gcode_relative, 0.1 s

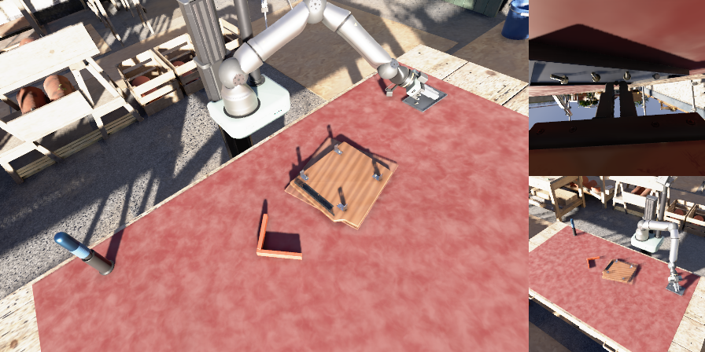R 541 601 19, 66 55 -52, -64 77 0, 7. Base. Camera 1001 -423 808, -57 27 -77, 58 80 -15

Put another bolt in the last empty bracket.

G91 G1 X0.0 Y0.0 Z0.0 A0.0 B0.0 C0.0 S4.1
